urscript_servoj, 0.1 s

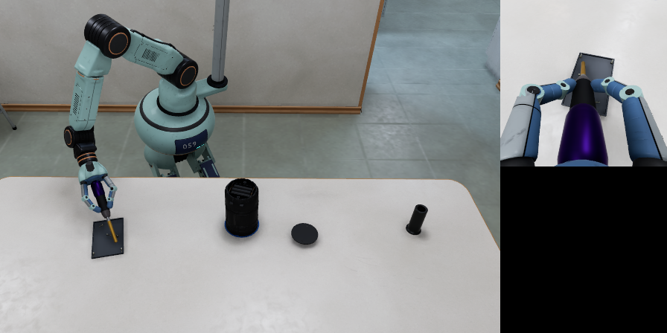R joints 72 40 117 101 60 -34, 292 -436 79, 83 -7 -56, -36 -83 -43, 22, tips 0 -20 145, 16 10 146, -15 10 145. Torso joints 205. Base. Camera 1341 -573 1109, -62 41 -66, 54 84 1
servoj([1.2638, 0.7066, 2.0469, 1.7619, 1.0415, -0.5871])
rq_move(216)
set_thumb([0.000, -0.020, 0.145])
set_index([0.016, 0.010, 0.146])
set_middle([-0.015, 0.010, 0.145])
set_torso([0.205])
set_base([0.000, 0.000, 0.0000])

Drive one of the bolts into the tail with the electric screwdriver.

servoj([1.2854, 0.7798, 2.0661, 1.8283, 1.1602, -0.7241])
rq_move(217)
set_thumb([0.002, 0.009, 0.128])
set_index([-0.022, -0.013, 0.111])
set_middle([0.019, -0.008, 0.117])
